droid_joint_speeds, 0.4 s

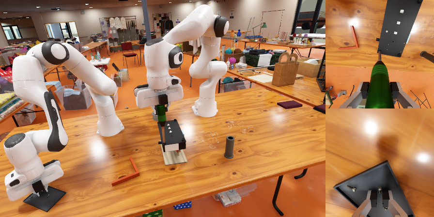R joints -56 34 19 128 -29 23 -39, 501 -648 16, -1 0 -100, -45 89 0, 9. L joints 13 17 35 103 -11 64 58, 501 -79 311, 0 1 -100, -10 100 1, 35. Camera 1190 -217 651, -88 19 -43, 24 97 -7

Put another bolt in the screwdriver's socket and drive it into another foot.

[0.00, 0.00, 0.00, 0.01, 0.00, -0.02, 0.00, 0.91, 0.00, 0.00, 0.00, 0.00, 0.00, 0.00, 0.00, 0.68]
